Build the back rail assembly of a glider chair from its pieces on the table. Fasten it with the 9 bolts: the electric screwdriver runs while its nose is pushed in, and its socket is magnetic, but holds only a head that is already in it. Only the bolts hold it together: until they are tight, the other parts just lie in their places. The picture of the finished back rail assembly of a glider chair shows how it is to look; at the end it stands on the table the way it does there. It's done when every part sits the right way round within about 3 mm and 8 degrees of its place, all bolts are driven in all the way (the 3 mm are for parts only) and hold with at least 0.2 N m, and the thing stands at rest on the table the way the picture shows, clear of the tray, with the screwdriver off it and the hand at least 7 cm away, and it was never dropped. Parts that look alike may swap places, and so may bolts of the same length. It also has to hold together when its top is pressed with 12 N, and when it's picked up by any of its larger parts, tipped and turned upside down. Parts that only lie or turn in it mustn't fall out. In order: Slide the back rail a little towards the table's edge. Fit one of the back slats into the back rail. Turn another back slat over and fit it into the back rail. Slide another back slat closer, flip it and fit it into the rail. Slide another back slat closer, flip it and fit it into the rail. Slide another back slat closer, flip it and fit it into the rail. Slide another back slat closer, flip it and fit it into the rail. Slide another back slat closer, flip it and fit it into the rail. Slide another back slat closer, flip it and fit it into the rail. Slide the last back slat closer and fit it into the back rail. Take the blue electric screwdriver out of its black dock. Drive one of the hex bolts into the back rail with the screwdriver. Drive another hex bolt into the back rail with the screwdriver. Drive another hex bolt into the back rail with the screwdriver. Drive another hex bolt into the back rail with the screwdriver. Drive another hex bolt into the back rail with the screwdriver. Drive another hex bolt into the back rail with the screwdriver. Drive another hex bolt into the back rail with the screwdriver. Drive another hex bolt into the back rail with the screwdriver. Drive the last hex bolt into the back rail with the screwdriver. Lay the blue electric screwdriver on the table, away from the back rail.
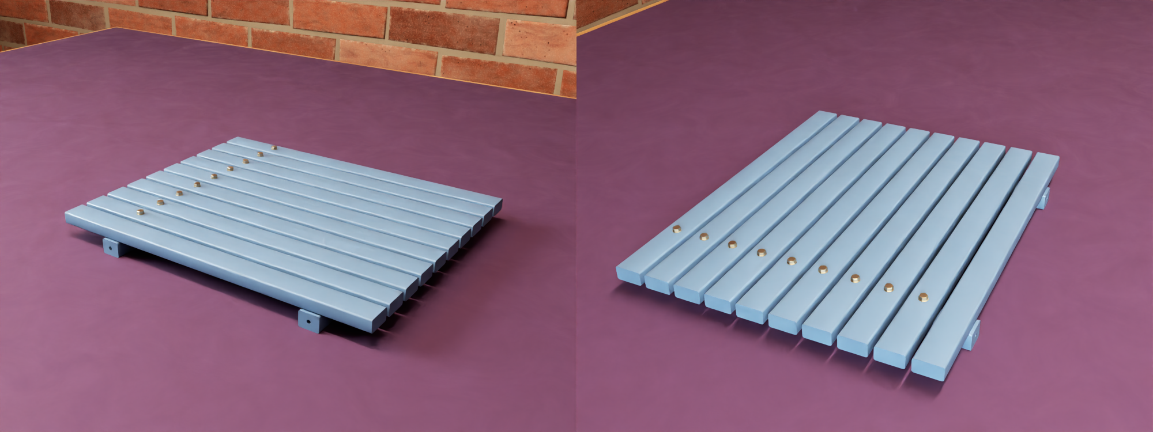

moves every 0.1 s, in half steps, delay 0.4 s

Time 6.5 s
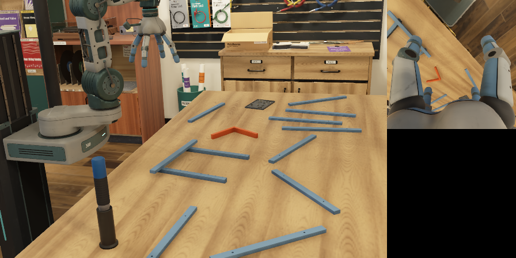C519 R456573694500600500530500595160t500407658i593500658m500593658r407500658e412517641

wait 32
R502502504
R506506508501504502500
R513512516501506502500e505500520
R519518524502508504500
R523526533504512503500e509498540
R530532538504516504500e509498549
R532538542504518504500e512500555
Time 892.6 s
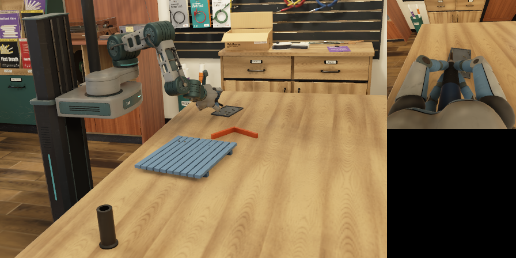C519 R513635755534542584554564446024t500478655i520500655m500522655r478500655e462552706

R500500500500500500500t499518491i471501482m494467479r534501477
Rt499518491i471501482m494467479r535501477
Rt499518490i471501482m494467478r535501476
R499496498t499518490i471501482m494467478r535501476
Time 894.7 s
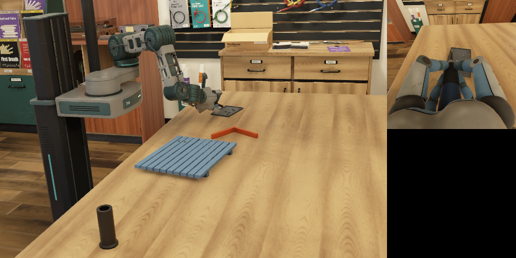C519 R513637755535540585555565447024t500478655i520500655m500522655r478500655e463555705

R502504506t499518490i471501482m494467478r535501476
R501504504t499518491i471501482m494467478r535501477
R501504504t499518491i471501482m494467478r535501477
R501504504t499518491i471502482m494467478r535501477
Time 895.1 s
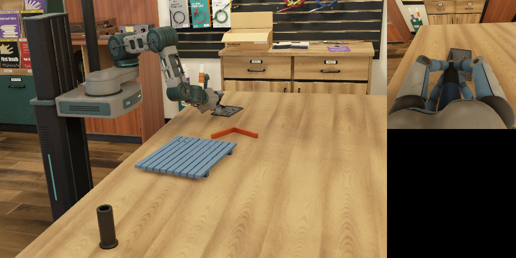C519 R516639758535540585555565447024t500478655i520500655m500522655r478500655e465557706

R502502506t499518491i471502482m494467478r535501476
R502500508t499518491i472502482m494467478r535501476
R502498508t499518491i472502482m494467478r535501476
R502498506t499518491i472502482m494467478r535501476
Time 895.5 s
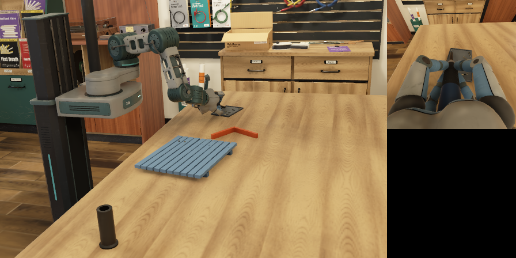C519 R516640760535540585555565447024t500478655i520500655m500522655r478500655e466558707

R502500506t499518491i472502482m494467478r535502476
R502500506t499518491i472502482m494467478r535502476
R500498506t499518491i472502482m494467478r535502476
R498498507t499517491i472502483m494467478r535502476
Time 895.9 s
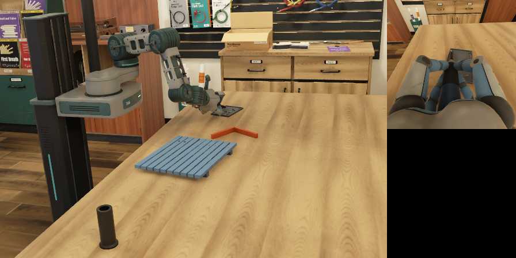C519 R517640761535539585555565447024t500478655i520500655m500522655r478500655e467558707

R496498508t499517491i472502483m494467478r535502476
R496498506t499517491i472502483m494467478r535502476
R497498503t499518491i472502483m494467478r535502476
R499500503t499518491i472502483m494467478r535502476
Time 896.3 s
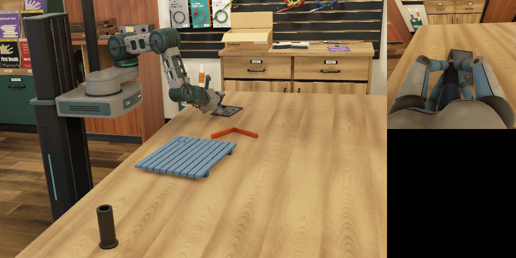C519 R517640762535539585555565447024t500478655i520500655m500522655r478500655e467558708

Rt499518491i472502483m494467478r535502476
Rt499517491i472502483m494467478r535502476
Rt499517491i472502483m494467478r535502476
R499500503497498499500t499517491i472502483m494467478r535502476
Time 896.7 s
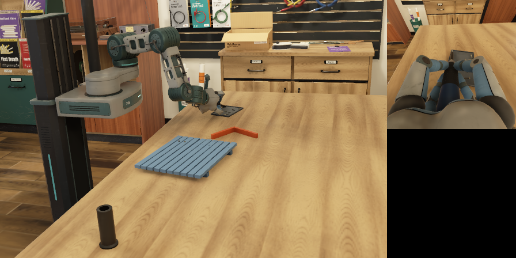C519 R516640763535539585555565447024t500478655i520500655m500522655r478500655e467558709

R499500503494494489500t499517491i472502483m494466478r535502476
R501500502491490480500t499517491i472502483m494466478r535502476
R501500502488486470500t499517491i472502483m494466478r535502476e490510509
R499498503483482461500t499517491i472502483m494466478r535502476
R499498503480478456500t499517491i472502483m494466478r535502476
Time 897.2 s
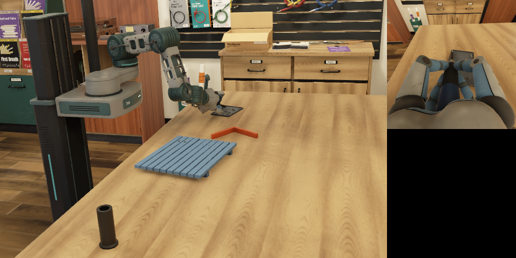C519 R516640763535540585555564447024t500478655i520500655m500522655r478500655e467558709

R499498503478476452500t499517491i472502483m494467478r535502476
R500500500480476452500t499518491i472502483m494467478r535502476
R499500503480478452500t499518491i472502483m494467478r535502476e485516511
R499500503480478452500t499518491i472502483m494467478r535502476
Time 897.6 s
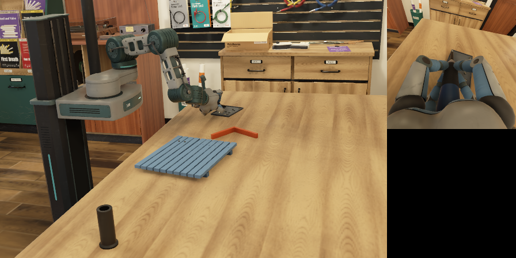C519 R516641763536539585571547448024t500478655i520500655m500521655r478500655e465559710

R498498501478478452500t499518491i472502483m494467478r535502476
R500498500478476452500t499518491i472502483m494467478r536502476e501500502
R500500500478476452500t499518491i472502483m494467478r535502476e507498496
R500500500478478452500t499518491i472502483m494467478r535502476
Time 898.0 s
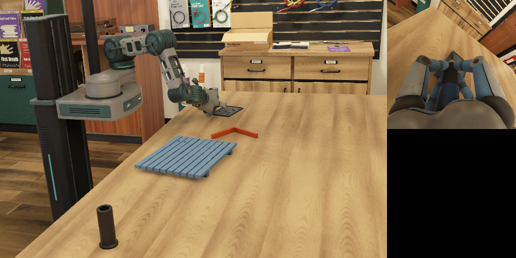C519 R516640764536539585590511457024t500478655i520500655m500521655r478500655e462561712

R499502498478478452500t499518491i472502483m494467478r535502476e498502501
R499502498478478452500t499518490i472502483m494467478r535502476e503502497
R500498500479478454500t499518491i472502483m494467479r535502476
R500498500479478454500t499518490i472502483m494467478r535502476e504498499
